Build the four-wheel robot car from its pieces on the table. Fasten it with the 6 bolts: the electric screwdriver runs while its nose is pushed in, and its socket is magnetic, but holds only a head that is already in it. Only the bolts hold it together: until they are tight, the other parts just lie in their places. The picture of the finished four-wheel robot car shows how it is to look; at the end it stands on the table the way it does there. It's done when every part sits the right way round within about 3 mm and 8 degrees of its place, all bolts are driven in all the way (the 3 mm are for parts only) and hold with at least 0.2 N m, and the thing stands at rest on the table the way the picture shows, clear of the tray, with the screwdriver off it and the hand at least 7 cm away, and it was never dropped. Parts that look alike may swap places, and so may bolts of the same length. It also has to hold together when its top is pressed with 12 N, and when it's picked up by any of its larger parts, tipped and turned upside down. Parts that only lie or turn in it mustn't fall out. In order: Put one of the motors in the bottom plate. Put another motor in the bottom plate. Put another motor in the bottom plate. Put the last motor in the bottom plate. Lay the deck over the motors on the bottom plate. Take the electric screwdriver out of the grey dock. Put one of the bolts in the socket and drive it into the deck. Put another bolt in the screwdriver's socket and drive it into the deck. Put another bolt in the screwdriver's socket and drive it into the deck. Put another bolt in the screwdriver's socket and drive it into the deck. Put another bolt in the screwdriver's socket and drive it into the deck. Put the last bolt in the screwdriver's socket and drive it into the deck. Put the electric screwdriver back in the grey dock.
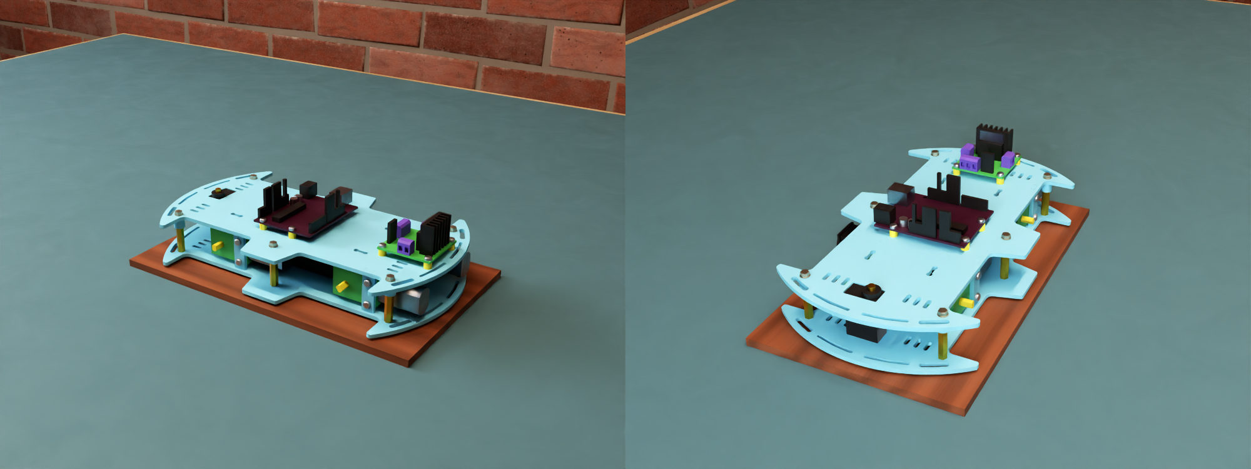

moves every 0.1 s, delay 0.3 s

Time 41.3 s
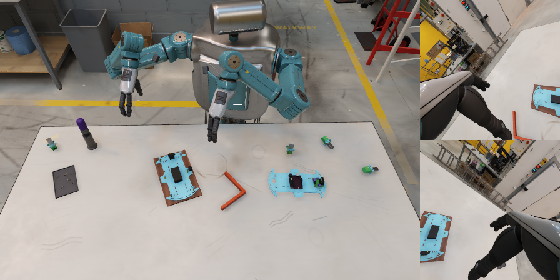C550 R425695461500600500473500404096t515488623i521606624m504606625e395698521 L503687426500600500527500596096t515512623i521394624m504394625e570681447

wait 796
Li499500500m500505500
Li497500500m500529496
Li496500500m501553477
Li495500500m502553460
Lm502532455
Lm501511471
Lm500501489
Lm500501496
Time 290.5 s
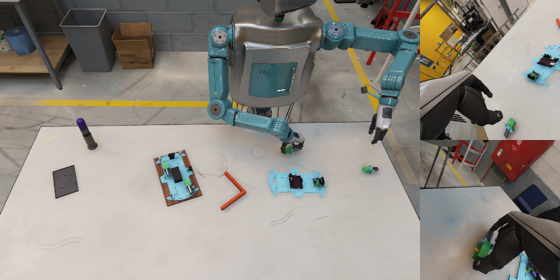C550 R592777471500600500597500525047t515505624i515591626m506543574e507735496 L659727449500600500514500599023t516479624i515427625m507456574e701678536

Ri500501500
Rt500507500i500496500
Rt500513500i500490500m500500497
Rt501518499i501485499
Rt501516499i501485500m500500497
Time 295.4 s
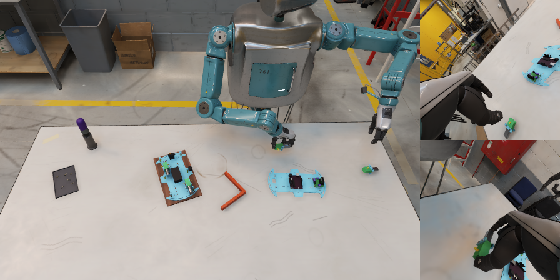C550 R577767468499600501600501509043t515508624i516587626m506545563e493734497 L659727449500600500514500599023t516479624i515427625m507456574e701678536

R452498491500516502500
R451498492501515502500
R452498492501515502500
R452498492501516502500
R453499492501516501500e473490522
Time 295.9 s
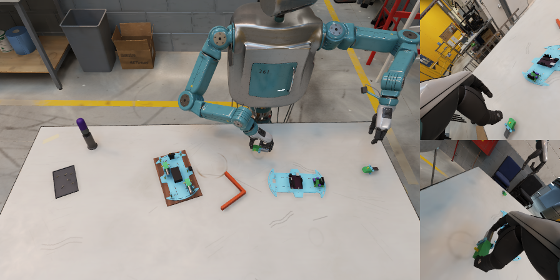C550 R554766464497600502598503482043t515508624i516587626m506545563e473732506 L659727449500600500514500599023t516479624i515427625m507456574e701678536

R453500492501516501500
R452500491500516502500
R452499490500516502500
R452498491501516502500
R451499491501516502500
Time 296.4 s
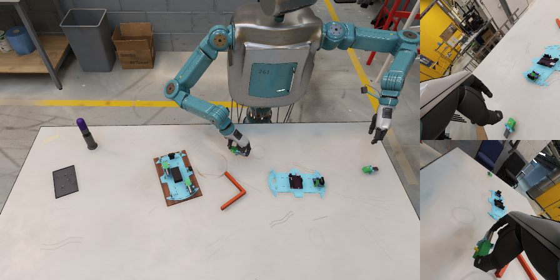C550 R526765458496600505588506452043t515508624i516587626m506545563e457727516 L659727450500600500514500599023t516479624i515427625m507456574e701679536

R450499490501516502500
R450499491500516501500
R450499492500516502500
R450499493501516502500t502517499
R451499492501515502500
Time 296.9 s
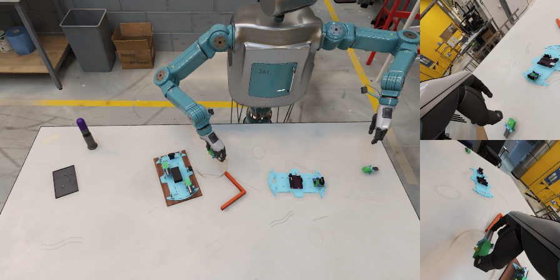C550 R500764453495600507569509429043t515508624i516587626m506545563e445717525 L659727449500600500514500599023t516479624i515427625m507456574e701679536

R453499492501515502500
R457500492500514502500
R466504494500511501500t501517499
R479509497500507501500
R490511498500504501500
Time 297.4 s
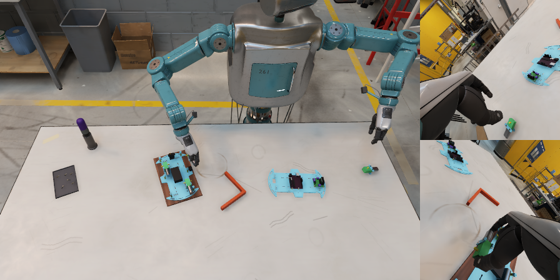C550 R476764449495599510549511413043t516508624i516587626m506545563e439708531 L659727449500600500514500599023t516479624i515427625m507456574e701679536

R496507499
hold
hold
Rt500517499
hold
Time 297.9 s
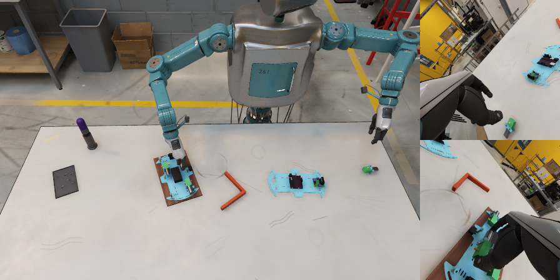C550 R463768446495599511535512407043t516508624i516587626m506545563e439708532 L659727449500600500514500599023t516479624i515427625m507456574e701679536

hold
hold
hold
hold
hold
hold
hold
hold
hold
Rt501517499
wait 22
R501504501
R501511502499500499500
R501515502
R501513502
